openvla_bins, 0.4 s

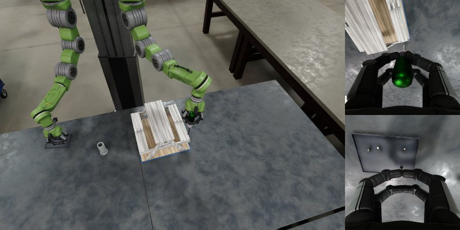R -695 167 1272, 0 66 75, 99 -12 10, 0, tips 19 -7 130, 18 6 130, -18 5 129, -18 -5 129. L 95 26 1065, -11 67 73, 99 6 9, 8, tips 21 10 142, 18 -13 143, -18 -9 142, -18 13 143. Base. Camera 1909, 0 -62 -78

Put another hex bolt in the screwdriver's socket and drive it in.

166 88 108 130 182 197 0 128 128 128 128 128 128 128 128 128 128 128 128 68 106 125 102 95 153 0 128 128 128 128 128 128 128 128 128 128 128 128 128 128 128
